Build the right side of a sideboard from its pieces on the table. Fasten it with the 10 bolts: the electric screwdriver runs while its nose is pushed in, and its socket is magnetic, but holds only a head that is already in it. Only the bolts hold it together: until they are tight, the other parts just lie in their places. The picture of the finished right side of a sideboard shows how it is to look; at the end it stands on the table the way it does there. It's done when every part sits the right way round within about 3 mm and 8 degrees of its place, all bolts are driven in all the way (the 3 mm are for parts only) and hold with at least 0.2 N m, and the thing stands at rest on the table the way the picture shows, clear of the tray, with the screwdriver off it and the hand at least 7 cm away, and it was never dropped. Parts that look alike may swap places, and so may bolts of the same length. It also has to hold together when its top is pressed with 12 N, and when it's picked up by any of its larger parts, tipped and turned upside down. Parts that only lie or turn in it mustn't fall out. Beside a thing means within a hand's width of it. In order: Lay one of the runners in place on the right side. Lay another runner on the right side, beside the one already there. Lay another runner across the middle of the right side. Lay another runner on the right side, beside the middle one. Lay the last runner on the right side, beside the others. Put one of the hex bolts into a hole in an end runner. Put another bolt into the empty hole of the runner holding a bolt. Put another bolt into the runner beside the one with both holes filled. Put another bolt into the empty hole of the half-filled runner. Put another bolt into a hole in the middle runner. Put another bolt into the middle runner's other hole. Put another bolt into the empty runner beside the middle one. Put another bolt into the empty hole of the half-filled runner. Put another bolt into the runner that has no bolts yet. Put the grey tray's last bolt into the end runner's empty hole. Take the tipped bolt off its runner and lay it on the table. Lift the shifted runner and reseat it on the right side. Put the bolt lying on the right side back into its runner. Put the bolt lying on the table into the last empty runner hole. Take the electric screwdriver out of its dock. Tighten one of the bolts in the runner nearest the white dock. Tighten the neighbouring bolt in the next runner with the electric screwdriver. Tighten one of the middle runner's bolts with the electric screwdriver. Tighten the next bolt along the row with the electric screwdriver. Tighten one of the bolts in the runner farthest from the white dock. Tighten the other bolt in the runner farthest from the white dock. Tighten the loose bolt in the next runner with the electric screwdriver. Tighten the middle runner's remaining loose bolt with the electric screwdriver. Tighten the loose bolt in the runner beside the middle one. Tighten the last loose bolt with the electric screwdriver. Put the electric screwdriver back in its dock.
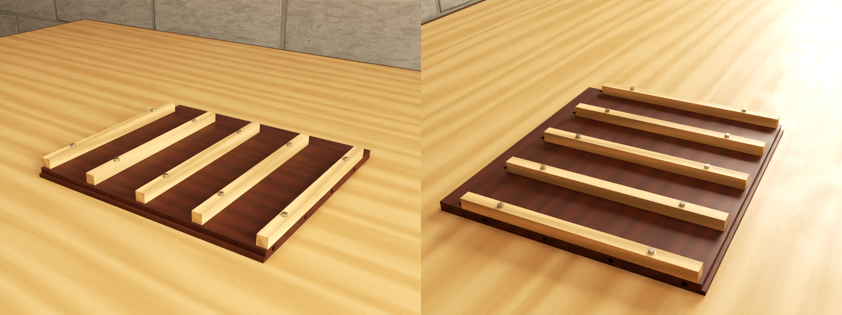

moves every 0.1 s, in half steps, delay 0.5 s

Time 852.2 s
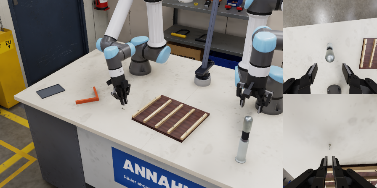C532 R472745615521596480568500573012 L605687516499600501421499562063

R495518503491502489500
R498514501497502495500
R500510500
R500506500
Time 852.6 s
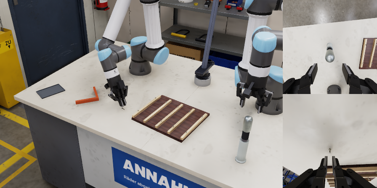C532 R469749617534588467569500572012 L605687516499600501421499562063

hold
R500500500500500500488
hold
hold
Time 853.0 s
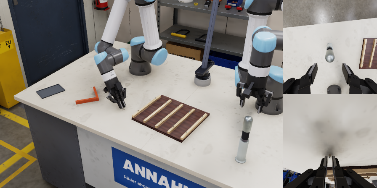C532 R469752618538585463570500571012 L605687516499600501421499562063

hold
hold
hold
hold
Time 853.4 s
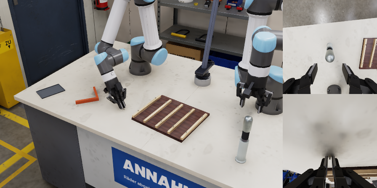C532 R469752618538585463570500571006 L605687516499600501421499562063

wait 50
R500500500500500500515
R500500500500500500507
hold
hold
hold
hold
R500498500
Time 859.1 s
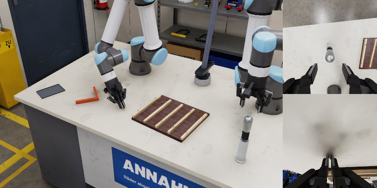C532 R469752618538585463570500571022 L605687516499600501421499562063

R500492500
R499486498502498503500
R498482497508496509500
R500482496512492516500
R501486495517490520500
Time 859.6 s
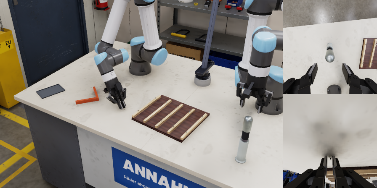C532 R469752618538585463570500571013 L605687516499600501421499562063

R500488496519488524500
R499490494520488525500
R499490494522488524500
R500490496520490523500
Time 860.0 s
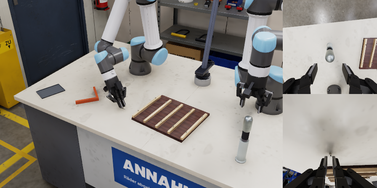C532 R469749617535588467569500573013 L605687516499600501421499562063

R500490496518490522500
R500492496513492518500
R498496497509494511500
R500498500
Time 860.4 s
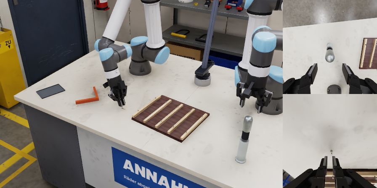C532 R468747616521596482562501579013 L605687516499600501421499562063

R500500500501500502500
hold
hold
hold
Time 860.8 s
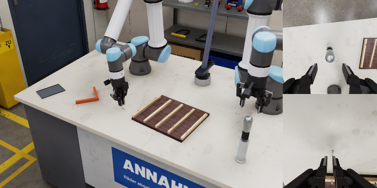C532 R468745615507600495556500583013 L605687516499600501421499562063

hold
hold
hold
hold
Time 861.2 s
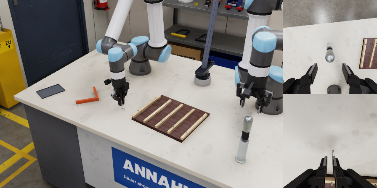C532 R468745615506600496556500583013 L605687516499600501421499562063

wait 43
R500502500
R499510498500502500500
R499518498500504500500
R500524500500506500500
R500524500500506500500
R500518500
R500510500
R500506500
R500506500
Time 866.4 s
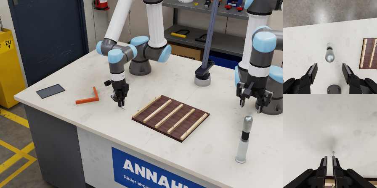C532 R468748615506600496558500581013 L605687516499600501421499562063

hold
R498502501
hold
R501502502
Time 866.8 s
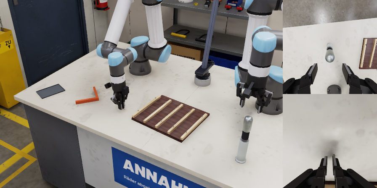C532 R468751615506600496559500581013 L605687516499600501421499562063

hold
hold
hold
R501502502
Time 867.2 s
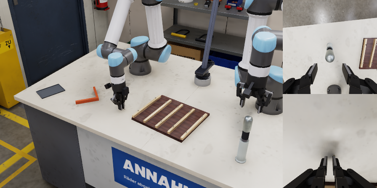C532 R468752615506600496559500581013 L605687516499600501421499562063

hold
R501502502
R501500502
hold
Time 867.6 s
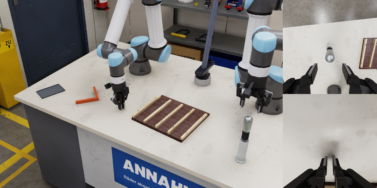C532 R468752615506600496559500581013 L605687516499600501421499562063

hold
hold
R500500500
R500496500
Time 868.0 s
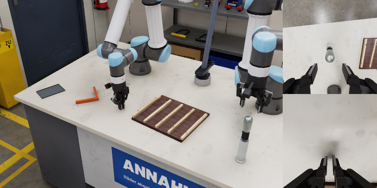C532 R468752616506600496559500581013 L605687516499600501421499562063

R500492500
R502488499499502498500
R508486498496502493500
R512482497491504489500
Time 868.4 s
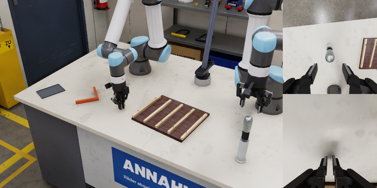C532 R468752616506600496559500581013 L605687516499600501421499562063

R516478500486506485500
R516478500485506483500
R512484500489504486500
R506490499494504490500
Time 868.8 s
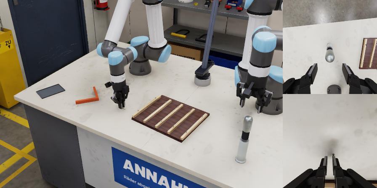C532 R469749615508600494560500580013 L605687516499600501421499562063

hold
hold
hold
hold
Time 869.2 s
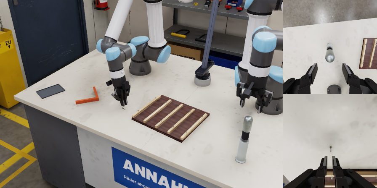C532 R472745615518597484563501578013 L605687516499600501421499562063

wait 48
R498502501498498497500
R496506505492498491500
R491514508487498482500
R487520510481496476500
R486522511480496475500
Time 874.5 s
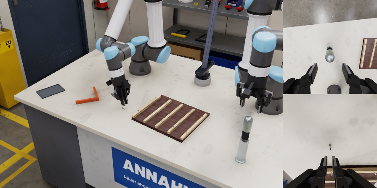C532 R472744615520597483564500577013 L605687516499600501421499562063

R487522510482496478500
R492520507487498487500
R499516503494498494500
R500512500
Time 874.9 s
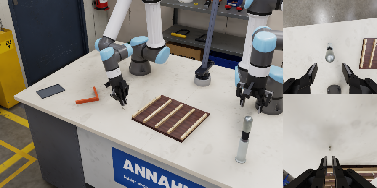C532 R471747617532592475562500578013 L605687516499600501421499562063

R500510500
hold
R500502500
hold
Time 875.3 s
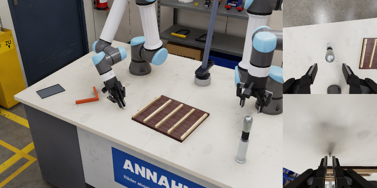C532 R469751618542585468560500580013 L605687516499600501421499562063

R500502500500500500487
hold
hold
hold
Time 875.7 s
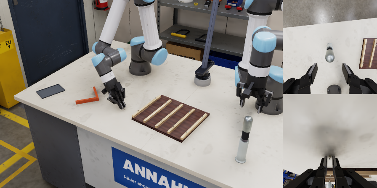C532 R469752618542585468560500580013 L605687516499600501421499562063

hold
hold
hold
hold
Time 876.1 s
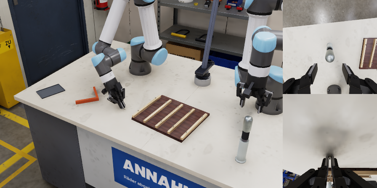C532 R469752618542585468560500580006 L605687516499600501421499562063

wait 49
R500498500
R500488500
R502474499
R502462496504500502500
R507456489507500508500
R517460481514500515500
R524468474519500524500
R530472468522500529500
R532480467522500529500
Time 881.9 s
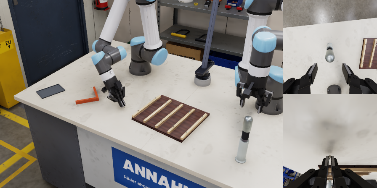C532 R469747618542585468560500580006 L605687516499600501421499562063

R532484467522500529500
R530488468523500531500
R530490468523500531500
R532492467523500531500
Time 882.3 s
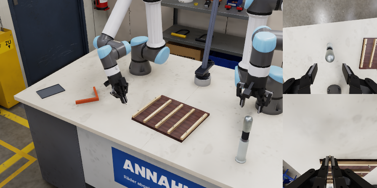C532 R474740613527594480560499580006 L605687516499600501421499562063

R531494465522500529500
R529496466522500529500
R530496468523500531500
R532498467523500531500
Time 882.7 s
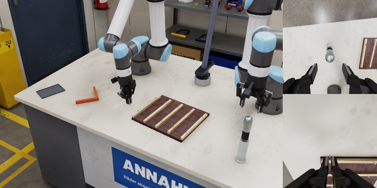C532 R481737605505600497561499579006 L605687516500600501421499562063

R532500467523500531500
R530502468522500529500
R530504468522500529500
R532506467525500530500
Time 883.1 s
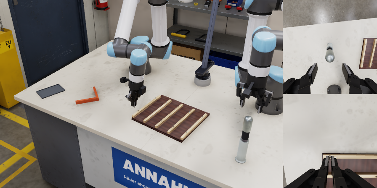C532 R487736598483598514561499579006 L605687516499600500421499562063

R532508467525500530500
R530512468523500531500
R528516469522500529500
R527520475520500525500
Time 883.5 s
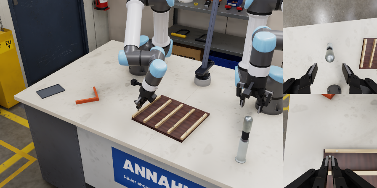C532 R494736591462588529561500579006 L605687516499600500421499562063

R522526487515500517500
R514528496509502511500
R508522502505502504500
R505514504
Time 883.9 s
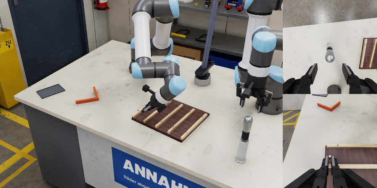C532 R501738584444571543561500579006 L605687516499600500421499562063

hold
hold
hold
hold
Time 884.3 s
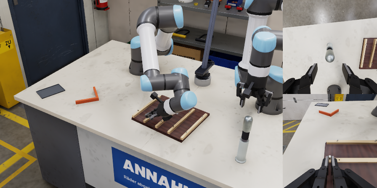C532 R504743582438562548561500579006 L605687516499600501421499562063

hold
hold
hold
hold
hold
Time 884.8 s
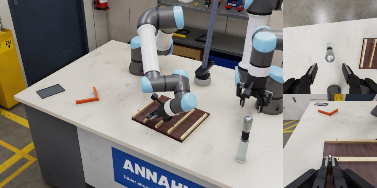C532 R505744583439562549562499579006 L605687516499600501421499562063

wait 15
R501500502
R503500505
R506500510
R509500515
R510500517
R510500517
R511502514
R509504511
R506506506
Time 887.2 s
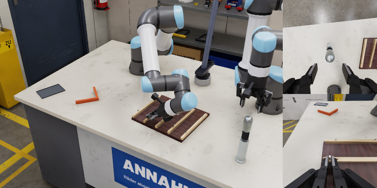C532 R506744584439562549562499579006 L605687516499600501421499562063

R501506502
R500506500
R500506500
R500506500
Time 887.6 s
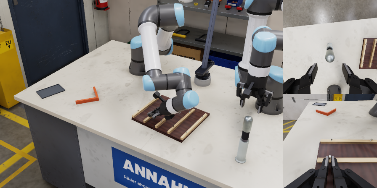C532 R508745588439562548562499579006 L605687516499600501421499562063

R500506500
hold
R500502500
hold
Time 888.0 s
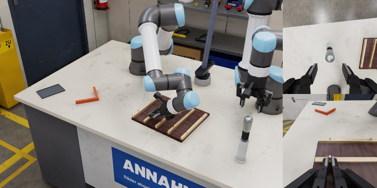C532 R508746588439562549562499579006 L605687516499600501421499562063

hold
hold
hold
hold
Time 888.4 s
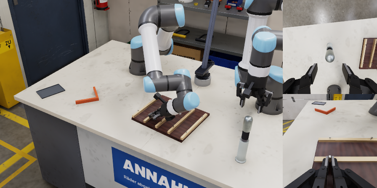C532 R508747588439562549562499579006 L605687516499600501421499562063

hold
hold
hold
hold
